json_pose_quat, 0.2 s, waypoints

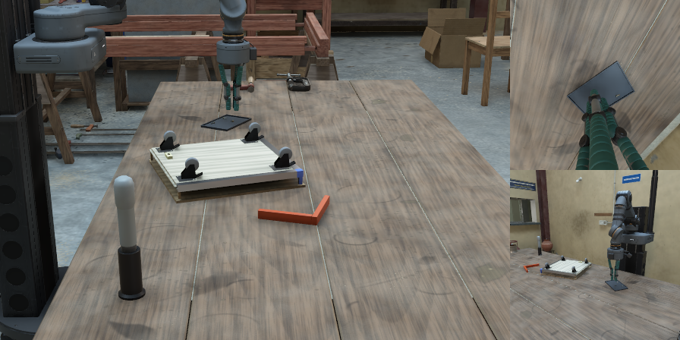R 536 173 58, -1 0 -100, -38 -93 0, 15. Base. Camera 608 -2133 649, 0 94 -33, 100 0 -1
{"arm": {"position": [0.536, 0.173, 0.058], "rotation": [0.001, 0.981, -0.193, -0.005], "gripper": 0.015}, "base": [0.000, 0.000, 0.000]}

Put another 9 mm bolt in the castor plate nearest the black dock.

{"arm": {"position": [0.536, 0.173, 0.037], "rotation": [-0.002, 0.981, -0.196, -0.003]}}
